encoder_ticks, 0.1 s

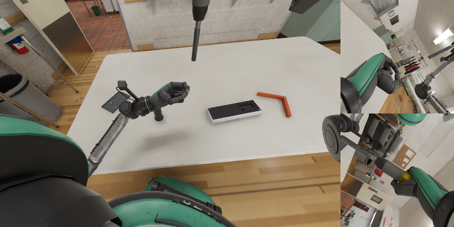R joints 77 13 -31 104 97 -65 -101, 446 120 511, 57 82 -12, -82 57 -4, 0, tips 36 66 101, 20 36 71, 6 35 69, -9 32 64, -22 31 60. L joints -8 23 0 126 110 -43 21, 406 71 233, -10 -97 23, -100 10 0, 0, tips 17 -39 106, 19 -51 108, 6 -44 71, -10 -40 63, -22 -40 57. Torso joints 218. Base. Head 20 46. Camera 141 27 497, 53 24 -81, 34 -94 -5
2926,2193,1696,3236,3151,1314,896,0,36,66,101,20,36,71,6,35,69,-9,32,64,-22,31,60,1959,2305,2043,3484,3303,1558,2286,0,17,-39,106,19,-51,108,6,-44,71,-10,-40,63,-22,-40,57,218,0,0,2048,2275,2571

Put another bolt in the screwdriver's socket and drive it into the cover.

2929,2193,1695,3234,3152,1312,899,0,34,70,98,21,44,57,6,45,58,-11,43,52,-23,39,48,1964,2293,2025,3485,3292,1579,2296,0,17,-40,106,19,-50,107,6,-43,71,-10,-40,63,-21,-40,57,218,0,0,2048,2274,2572
